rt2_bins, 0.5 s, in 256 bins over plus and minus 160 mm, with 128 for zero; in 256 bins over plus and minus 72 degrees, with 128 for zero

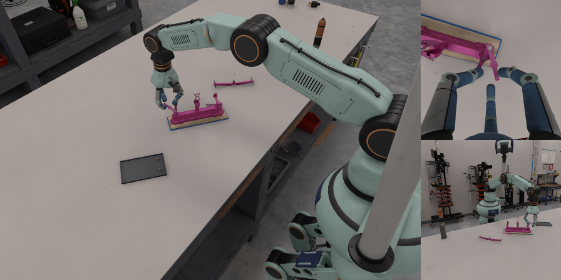R 664 29 87, 0 0 -100, 77 64 0, 31, tips 0 -24 147, 20 12 147, -20 12 146. Base. Camera -14 649 836, 42 -54 -73, -79 -61 -1

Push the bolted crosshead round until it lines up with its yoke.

0 128 128 128 128 128 127 194 128 128 128 129 128 128 128 128 128 128 128 128
